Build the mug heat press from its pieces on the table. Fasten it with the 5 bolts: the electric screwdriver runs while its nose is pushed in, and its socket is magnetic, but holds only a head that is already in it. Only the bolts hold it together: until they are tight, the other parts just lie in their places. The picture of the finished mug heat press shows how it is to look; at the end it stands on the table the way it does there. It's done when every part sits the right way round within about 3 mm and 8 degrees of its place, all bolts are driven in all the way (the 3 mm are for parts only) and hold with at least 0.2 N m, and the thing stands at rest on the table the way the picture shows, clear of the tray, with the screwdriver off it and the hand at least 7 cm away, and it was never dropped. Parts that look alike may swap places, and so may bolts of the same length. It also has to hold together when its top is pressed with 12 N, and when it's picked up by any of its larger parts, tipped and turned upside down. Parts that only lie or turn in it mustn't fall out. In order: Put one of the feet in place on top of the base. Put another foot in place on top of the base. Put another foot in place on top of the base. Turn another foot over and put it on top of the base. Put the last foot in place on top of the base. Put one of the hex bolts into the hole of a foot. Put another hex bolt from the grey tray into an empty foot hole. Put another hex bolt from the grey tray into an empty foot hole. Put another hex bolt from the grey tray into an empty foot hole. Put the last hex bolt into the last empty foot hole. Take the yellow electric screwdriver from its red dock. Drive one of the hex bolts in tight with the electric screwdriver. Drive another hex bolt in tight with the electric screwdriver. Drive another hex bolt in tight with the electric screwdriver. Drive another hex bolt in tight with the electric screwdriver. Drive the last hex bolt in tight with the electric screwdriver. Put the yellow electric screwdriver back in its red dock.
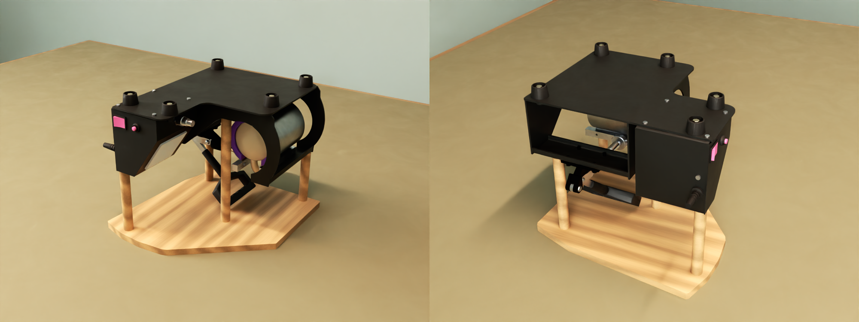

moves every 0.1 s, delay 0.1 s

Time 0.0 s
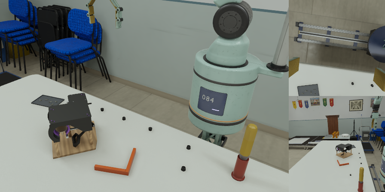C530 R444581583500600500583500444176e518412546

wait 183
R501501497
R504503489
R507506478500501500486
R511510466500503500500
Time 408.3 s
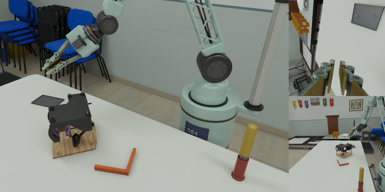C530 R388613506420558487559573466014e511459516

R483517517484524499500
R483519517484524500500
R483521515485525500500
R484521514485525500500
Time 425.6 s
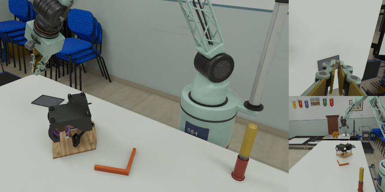C530 R384607488457583536435444551006e508463490

R524503456482521507500
R525501455481521507500
R525500455481521507500
R525501455482521507500
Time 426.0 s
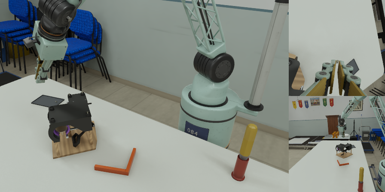C530 R395607469456586528463455581006e516460485

R526502455482521507500
R526502454481521507500
R525502454481520507500
R524503453482519506500
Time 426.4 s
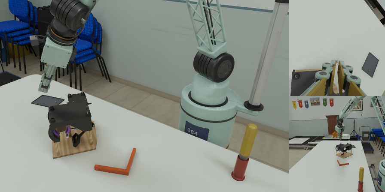C530 R406607450453586519495475597006e523458481

R525505453484518506500
R525508454486515505500
R524512455489512503500
R519520464492508502500
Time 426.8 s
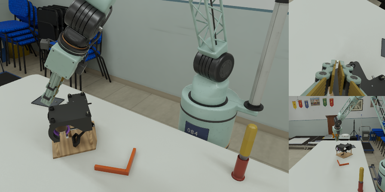C530 R416609430449585514519495598006e527459473

R514528474495505501500
R508528486497502500500
R504521494
R501511499
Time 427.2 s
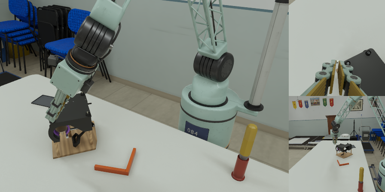C530 R420620423448585514525499597006e524462465

R501503500
hold
R500501500499500499500
hold
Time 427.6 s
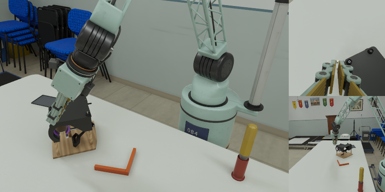C530 R420621423449585512524500597006e524462465

hold
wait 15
R500500501
R499500509501500500500
R498500519502500500500
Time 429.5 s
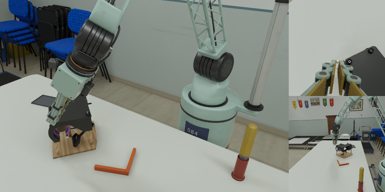C530 R420621423449585512524500597006e524462466

R497504523
R497508522
R498508514
R500505506
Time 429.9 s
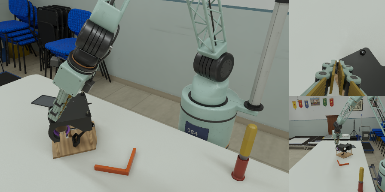C530 R419623432450585513524499597006e522462469

R500503500
hold
R500502500
hold
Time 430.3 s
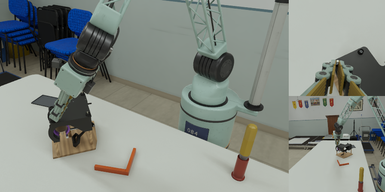C530 R419624433449585514524499597006e522462469

hold
R500500500
hold
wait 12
R500500500499500499500
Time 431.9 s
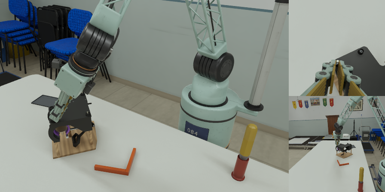C530 R419625433449585514524499597006e521462468

hold
R500501500499500500500
hold
R500501500499500500500
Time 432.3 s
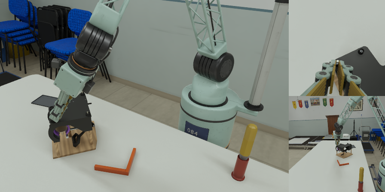C530 R419625433450586513524500597006e521462469

hold
R500500500500500499500
R500500500502500499500
R500501501503500500500
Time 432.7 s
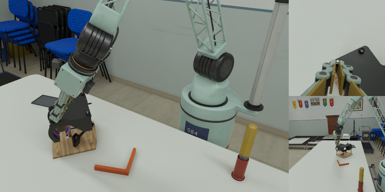C530 R419625433451586512524500597006e521462469

R500501500502500501500
R500501500501500502500
R500501500500500503500
R500501500500500503500
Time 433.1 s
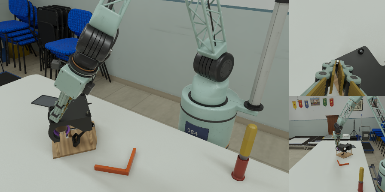C530 R419625433449585515524498597006e521463468

R500500500499500502500
R500501500498500501500
R500501500498500499500
hold
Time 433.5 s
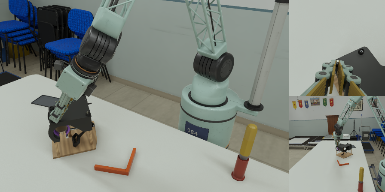C530 R419626433447584513524500597006e521463468

R500499500500500498500
R501500500501500498500
hold
R500502500501500501500
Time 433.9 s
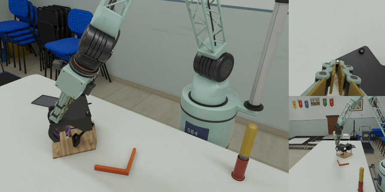C530 R419626433449585513524499597006e521463468

hold
R500502500
R500502500
hold
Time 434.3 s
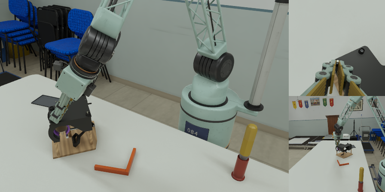C530 R419626433448584514524499597006e521463467

hold
hold
hold
hold
hold
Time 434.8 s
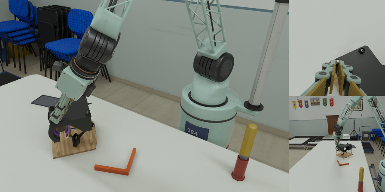C530 R419627433448584514524499597006e521463467

hold
hold
hold
R500500500500500500508
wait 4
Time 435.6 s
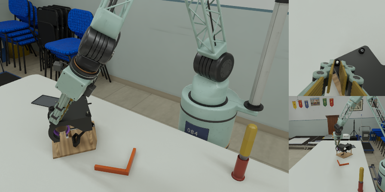C530 R419627433448584514524499597015e521463467

hold
R500499500
R500495500
R500490500
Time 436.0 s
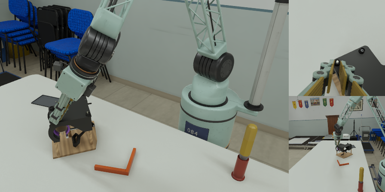C530 R419626433448584514524499597015e521463468

R500486500
R500485501
R500490501
hold
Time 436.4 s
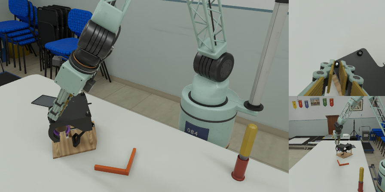C530 R419620433448584514524499597015e524461470

hold
hold
hold
hold
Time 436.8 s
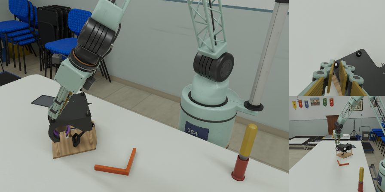C530 R419620433448584514524499597015e524461470

hold
hold
hold
hold
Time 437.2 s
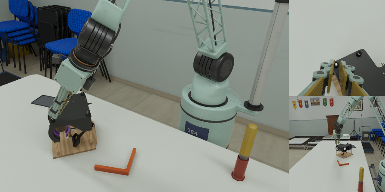C530 R419620433448584514524499597015e524461470

hold
hold
hold
hold
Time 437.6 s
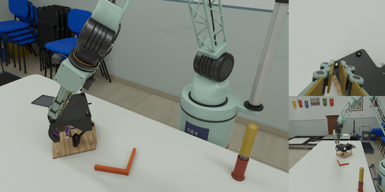C530 R419620433448584514524499597015e524461470

hold
hold
hold
hold
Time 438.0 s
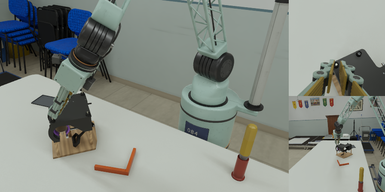C530 R419620433448584514524499597015e524461470

hold
hold
hold
hold
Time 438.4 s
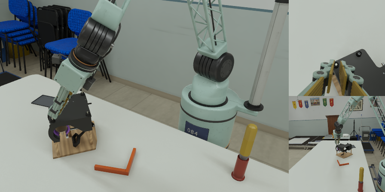C530 R419620433448584514524499597015e524461470

hold
hold
hold
hold
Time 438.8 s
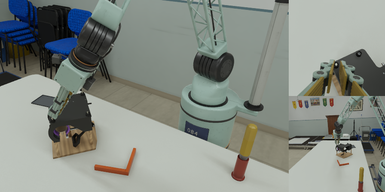C530 R419620433448584514524499597015e524461470

hold
hold
hold
hold
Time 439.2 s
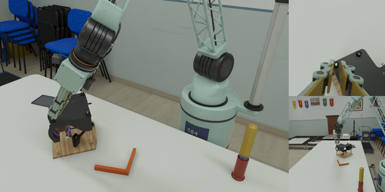C530 R419620433448584514524499597015e524461470

hold
hold
hold
hold
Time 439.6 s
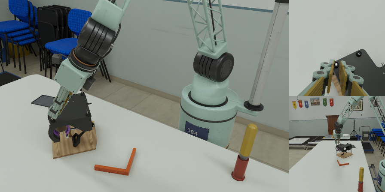C530 R419620433448584514524499597015e524461470

hold
hold
hold
hold
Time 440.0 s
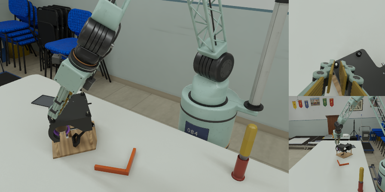C530 R419620433448584514524499597015e524461470

hold
hold
hold
hold
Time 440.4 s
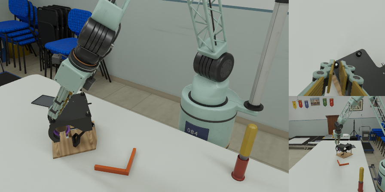C530 R419620433448584514524499597015e524461470

hold
hold
hold
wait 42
R499498501
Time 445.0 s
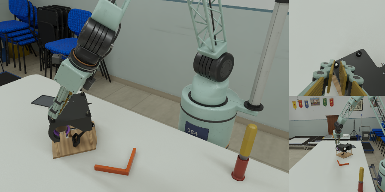C530 R419620433448584514524499597015e524461470

R497494508500501501500
R493489518
R488485531501498502500
R483484542503494502500
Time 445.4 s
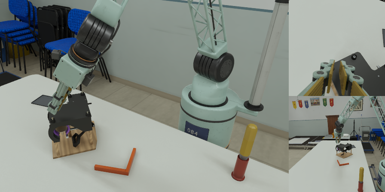C530 R416616440447584514524499597015e525459475

R481486548505487503500
R479487548507480503500
R481488546510475503500
R482490543511474502500
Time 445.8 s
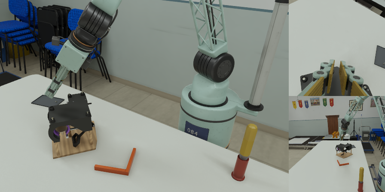C530 R407611460441581506497490599015e528455490

R484493542512473502500
R483493543512473502500
R483495543512474501500
R482497542512475500500
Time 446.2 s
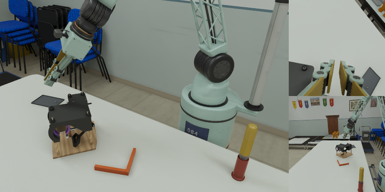C530 R400608478440580495458474587015e528453502

R484501537511477500500
R487504533511479499500
R486508531511480499500
R486513533512478498500
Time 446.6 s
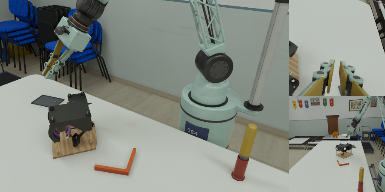C530 R394610493444582488432463563015e522455511

R487520533512476496500
R488522531512474495500
R489525528512474495500
R490526526512475495500
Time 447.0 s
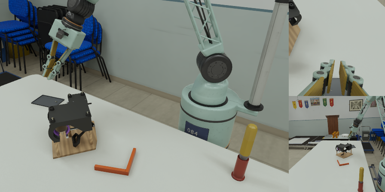C530 R388619506455588483412460525015e509460518

R491527524512475494500
R491528523512475494500
R492528522512475494500
R492528520511475493500
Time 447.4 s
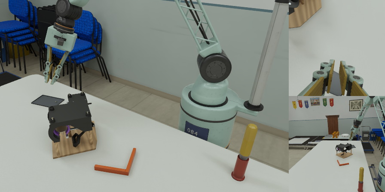C530 R385631516470594483407467483015e494468523

R492527519511475493500
R492528519512475493500
R492530521512475492500
R491534524512476491500
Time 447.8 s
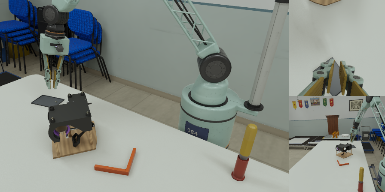C530 R381643524486599490418483445015e479479526

R490537525511480491500
R490537524509485493500
R491533520506491495500
R494525514503497497500
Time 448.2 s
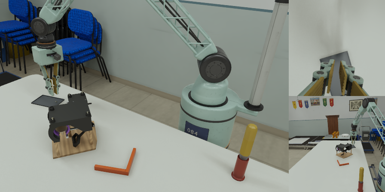C530 R377658535500600499433499426015e464493528

R497515507
R499506502
hold
hold
